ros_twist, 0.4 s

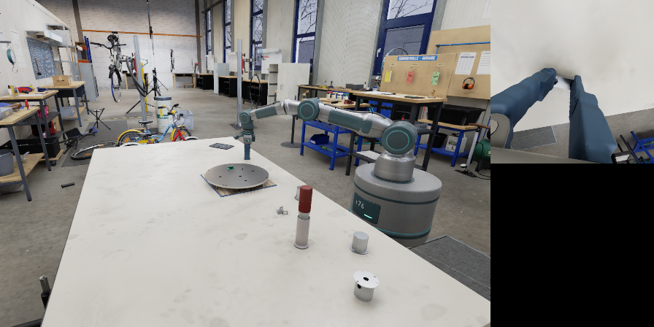R 430 -684 13, -5 -13 -99, -36 -92 14, 29. Base. Camera 1074 786 530, -37 -87 -33, -92 39 1

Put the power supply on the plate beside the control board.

twist: {linear: {x: 0.000, y: 0.000, z: 0.021}, angular: {x: 0.00, y: 0.00, z: 0.00}}
gripper: {position: 0.022}
cmd_vel: {linear: {x: 0.000, y: 0.000}, angular: {z: 0.000}}
